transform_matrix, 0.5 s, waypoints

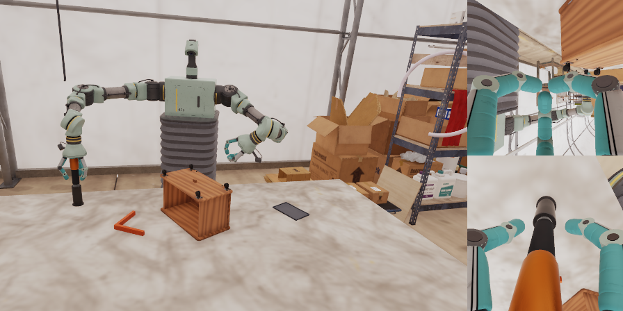R 549 -434 140, 4 -2 -100, -56 82 -4, 57, tips 0 -37 146, 32 18 146, -31 18 146. L 470 230 248, -25 -72 -65, 93 1 -38, 10, tips 0 13 132, 11 -6 133, -11 -7 133. Base. Camera 1846 237 705, -95 1 -31, -1 100 6
right matrix: -0.825 -0.564 0.038 0.549 -0.565 0.825 -0.017 -0.434 -0.022 -0.036 -0.999 0.140; gripper: 0.057; thumb: 0.000 -0.037 0.146; index: 0.032 0.018 0.146; middle: -0.031 0.018 0.146
left matrix: -0.281 0.926 -0.252 0.470 0.693 0.014 -0.721 0.230 -0.664 -0.377 -0.645 0.248; gripper: 0.010; thumb: 0.000 0.013 0.132; index: 0.011 -0.006 0.133; middle: -0.011 -0.007 0.133
base: 0.000 0.000 0.000

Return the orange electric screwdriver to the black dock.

right matrix: -0.824 -0.565 0.038 0.549 -0.566 0.824 -0.017 -0.435 -0.021 -0.035 -0.999 0.169; gripper: 0.070; thumb: 0.000 -0.043 0.146; index: 0.038 0.022 0.146; middle: -0.037 0.021 0.146
left matrix: -0.282 0.926 -0.253 0.470 0.693 0.014 -0.721 0.230 -0.664 -0.378 -0.645 0.248; thumb: 0.000 0.012 0.132; index: 0.011 -0.007 0.132; middle: -0.011 -0.006 0.133
base: 0.000 0.000 0.001
